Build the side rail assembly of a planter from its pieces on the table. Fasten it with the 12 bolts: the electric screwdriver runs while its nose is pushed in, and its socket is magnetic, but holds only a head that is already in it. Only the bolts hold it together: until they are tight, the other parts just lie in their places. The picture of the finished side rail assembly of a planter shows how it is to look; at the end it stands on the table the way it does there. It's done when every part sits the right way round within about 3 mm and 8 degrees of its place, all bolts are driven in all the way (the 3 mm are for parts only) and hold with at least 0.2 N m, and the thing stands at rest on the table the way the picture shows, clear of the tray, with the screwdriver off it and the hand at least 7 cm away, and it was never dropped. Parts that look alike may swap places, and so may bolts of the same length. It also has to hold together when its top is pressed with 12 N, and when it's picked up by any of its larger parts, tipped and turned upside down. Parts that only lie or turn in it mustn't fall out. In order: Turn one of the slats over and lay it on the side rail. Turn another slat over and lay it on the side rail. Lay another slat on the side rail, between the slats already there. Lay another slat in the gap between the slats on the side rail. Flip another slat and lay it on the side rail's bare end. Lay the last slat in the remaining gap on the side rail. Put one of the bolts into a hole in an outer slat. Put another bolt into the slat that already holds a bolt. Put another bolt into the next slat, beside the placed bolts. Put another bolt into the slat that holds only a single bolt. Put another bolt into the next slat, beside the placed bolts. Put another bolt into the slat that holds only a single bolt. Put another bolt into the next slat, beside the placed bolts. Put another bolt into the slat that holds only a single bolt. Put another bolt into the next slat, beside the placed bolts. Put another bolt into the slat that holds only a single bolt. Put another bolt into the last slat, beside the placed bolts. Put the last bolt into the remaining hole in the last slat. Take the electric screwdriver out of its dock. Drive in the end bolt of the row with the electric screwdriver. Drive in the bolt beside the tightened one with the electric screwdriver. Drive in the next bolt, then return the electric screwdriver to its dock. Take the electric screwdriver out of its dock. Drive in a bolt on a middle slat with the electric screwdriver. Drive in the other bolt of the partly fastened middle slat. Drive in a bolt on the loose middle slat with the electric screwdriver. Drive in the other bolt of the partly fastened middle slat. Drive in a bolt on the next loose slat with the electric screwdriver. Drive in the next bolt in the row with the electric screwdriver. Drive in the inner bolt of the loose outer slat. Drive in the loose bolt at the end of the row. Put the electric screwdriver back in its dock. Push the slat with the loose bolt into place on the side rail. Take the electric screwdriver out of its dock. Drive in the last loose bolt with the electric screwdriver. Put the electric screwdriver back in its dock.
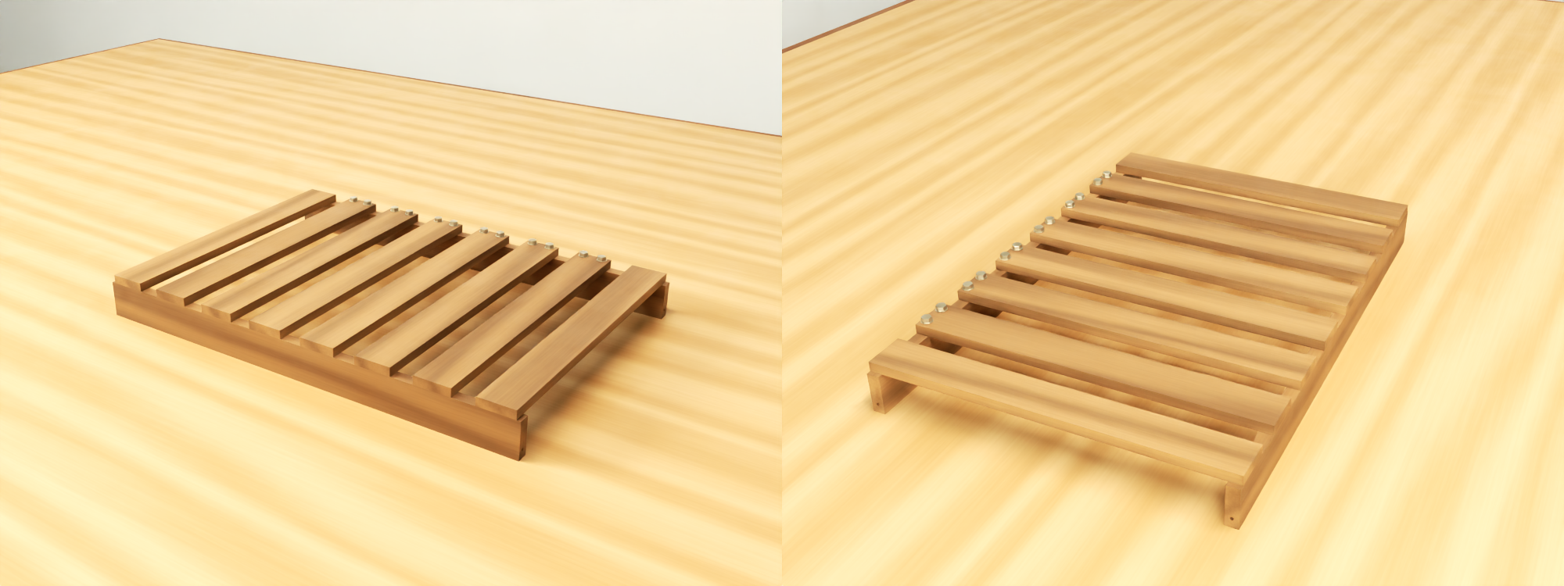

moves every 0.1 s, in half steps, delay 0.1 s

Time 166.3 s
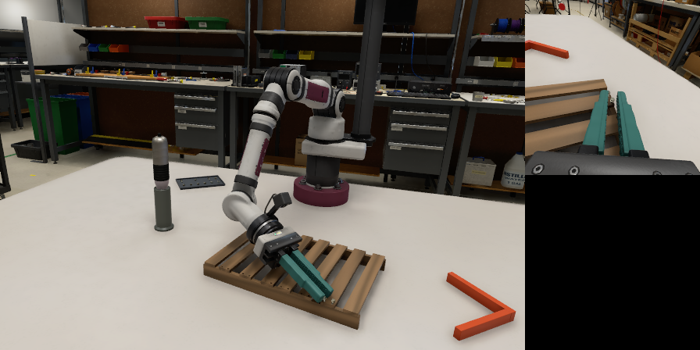C518 R531598387561534429425497434012

R497490500499500501500
R493476504499500504500
R475474520495500517500
R454478536488498533500
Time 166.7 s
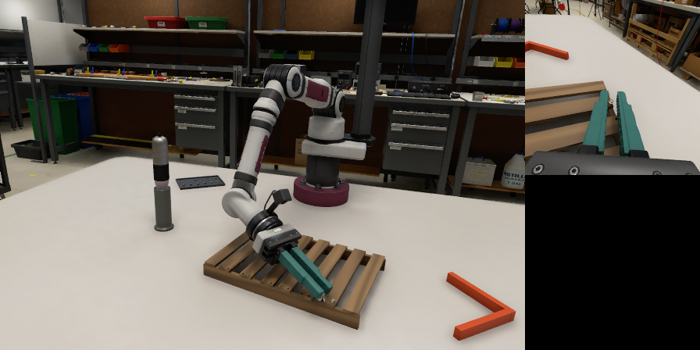C518 R530595388560535428425494434012

R440484550482498544500
R430490560482496553500
R426494568485494558500
R422498572488492558500
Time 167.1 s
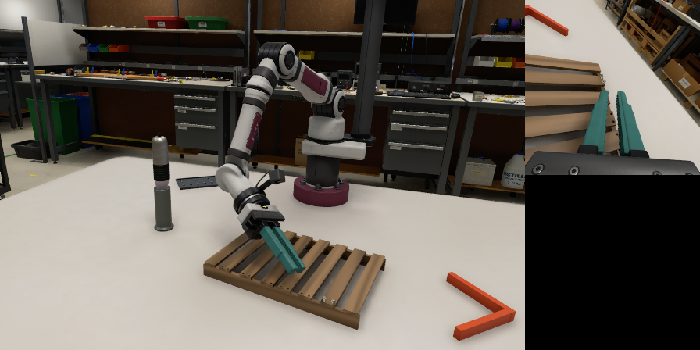C518 R516591399547545424434460436012

R423502576491490558500
R428504580494488555500
R432502582497488555500
R436500583501486557500
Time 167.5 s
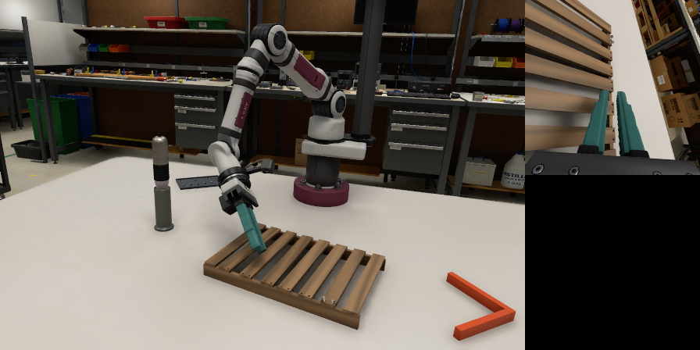C518 R498591419528557423467430436012

R436500586504484554500
R436502589506482551500
R439506589509480551500
R443508590512478551500
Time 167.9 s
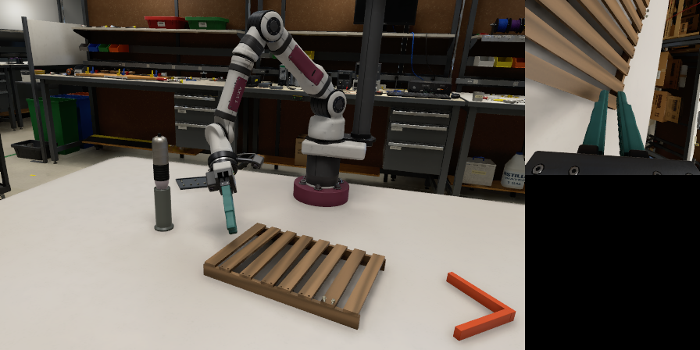C518 R484591438513568427505426432012

R448506591513478546500
R451504594516476544500
R455504595519474544500
R459504594519472541500
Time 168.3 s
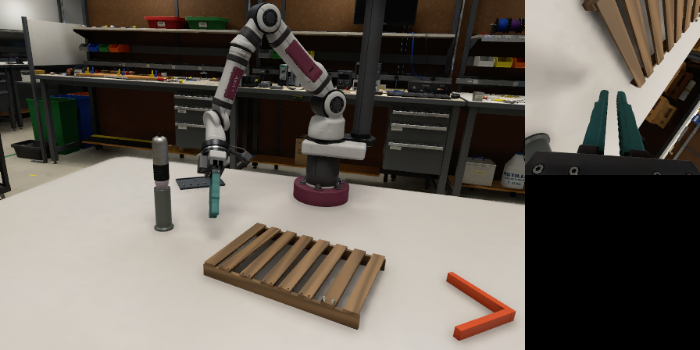C518 R474591456503576435536439430012

R460506595522472538500
R465510597523470536500
R469510601525468532500
R470508605524466529500
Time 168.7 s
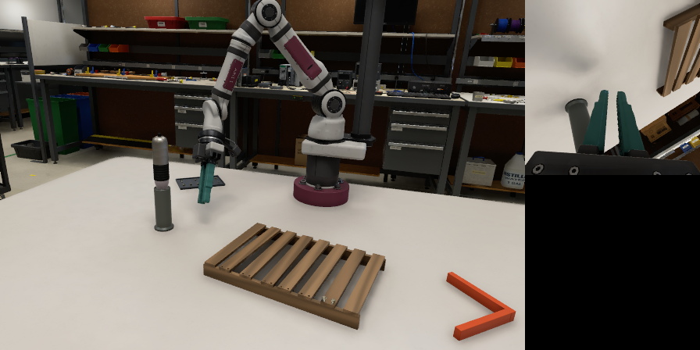C518 R466593477494584446566463435012

R470506605524466526500
R470504605527464524500
R476506605527462521500
R482510611527460518500
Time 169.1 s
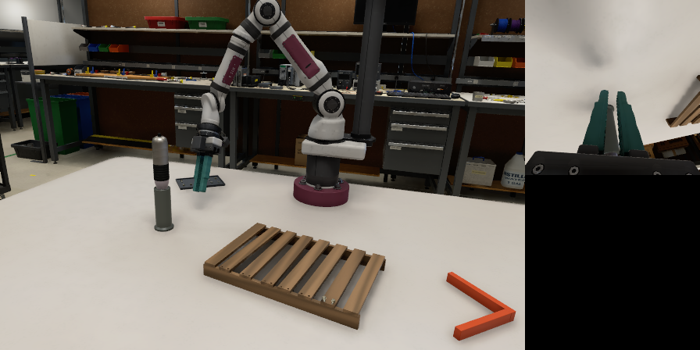C518 R460594503490591460588490454012

R486512609527460515500
R489510606526458511500
R490508605526456508500
R490510605524456507500
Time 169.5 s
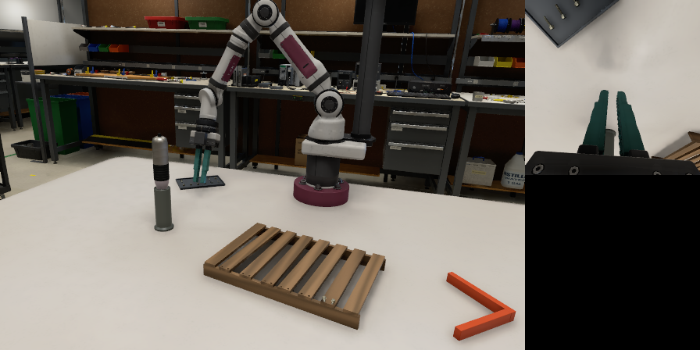C518 R457595524491595472598503480012

R493512605521454501500
R496516602520452500500
R500518595517456497500
R506518589513460496500
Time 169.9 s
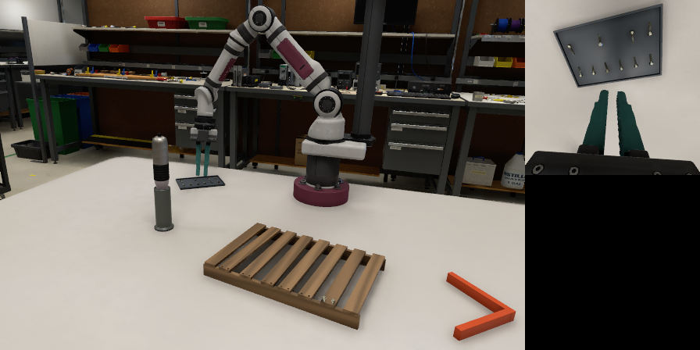C518 R456598546497598483599505516012

R507518576510466496500
R507520559507472496500
R505520538506482497500
R505520518504492499500
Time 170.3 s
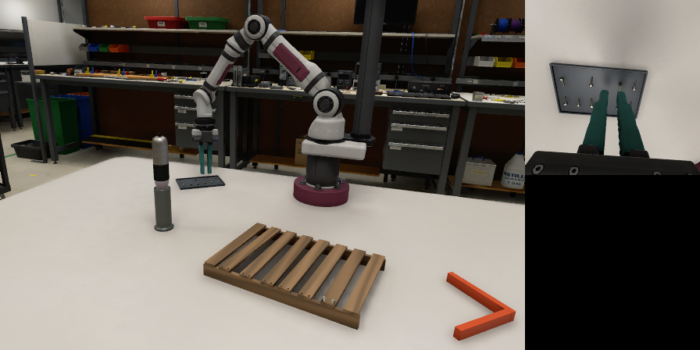C518 R458602560504599487592501539012

R502512507
hold
hold
hold
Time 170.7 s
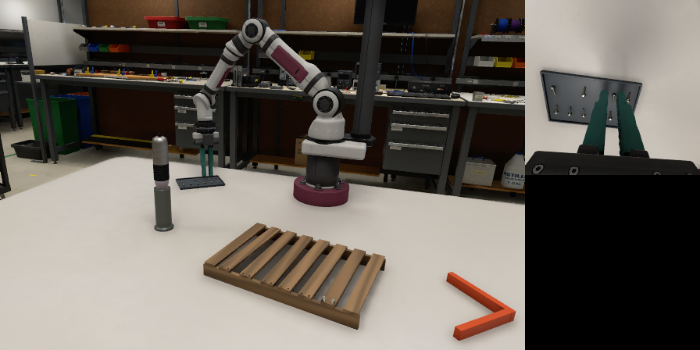C518 R458604562505599489591500540012

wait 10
R500502500
R501506501
R503508503
R503510500
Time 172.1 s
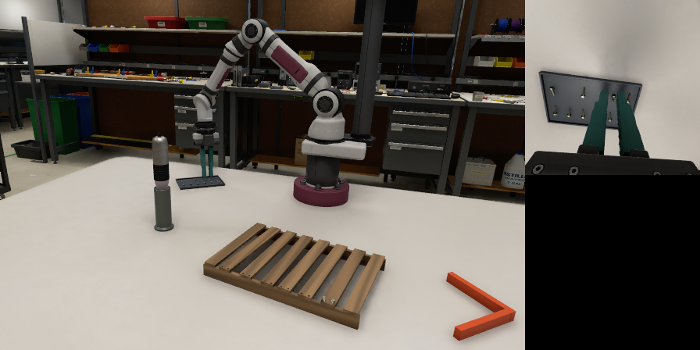C518 R458605562505599489591500541012

R501510499
R500506500
R500504500
hold
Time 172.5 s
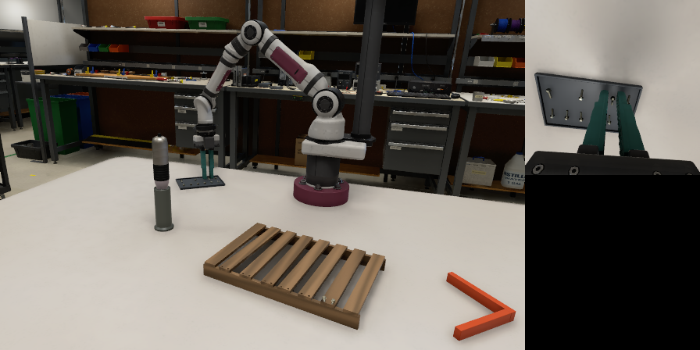C518 R459607562505599489591500540012

R500502500500500500497
R500502500500500500497
hold
R500502500500500500497
hold
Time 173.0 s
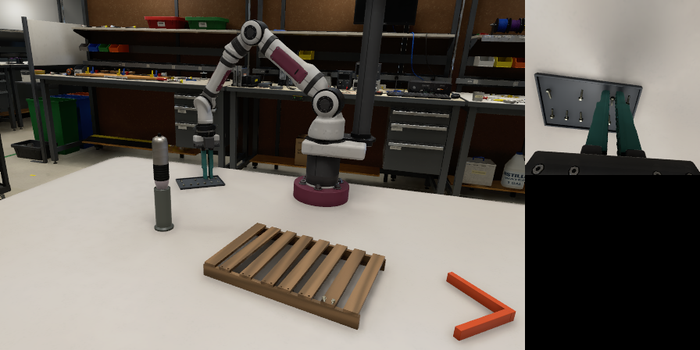C518 R459607562505599489591500540006

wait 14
R500492492500502500500
R498480482499508501500
R494474460496520504500
R493476438493532504500
